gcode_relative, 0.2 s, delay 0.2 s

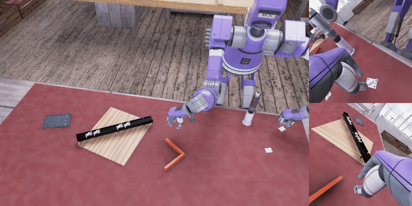R 577 -361 95, 0 0 -100, -25 -97 0, 9, tips 15 30 124, 15 63 125, 6 44 74, -10 40 66. L 407 217 47, 0 0 -100, 23 97 0, 8, tips 15 -30 124, 16 -63 125, 7 -44 74, -10 -40 66. Base. Camera 1421 -286 1082, -70 -15 -70, -20 98 -1

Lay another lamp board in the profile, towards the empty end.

T1 G91 G1 X0.0 Y0.0 Z0.0 A0.0 B0.0 C0.0 S8.8
T2 G91 G1 X-1.4 Y0.6 Z-10.9 A0.0 B0.1 C0.9 S8.5
